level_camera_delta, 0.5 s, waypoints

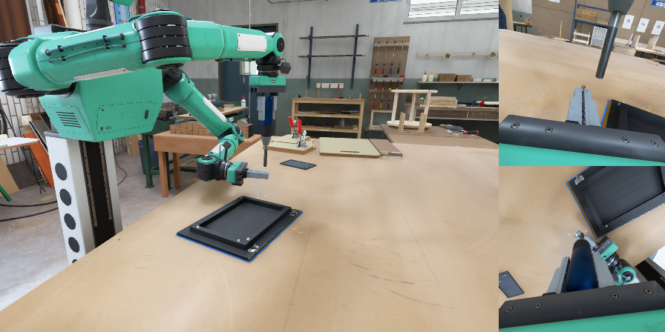R 56 107 946, -1 100 0, -78 -1 -63, 34. L 55 309 964, 98 5 -19, -19 0 -98, 2. Base. Camera 391, 0 28 96, 100 0 0

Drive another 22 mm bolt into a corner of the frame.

R509510509500500499466 L500500499500500500498 B500500500
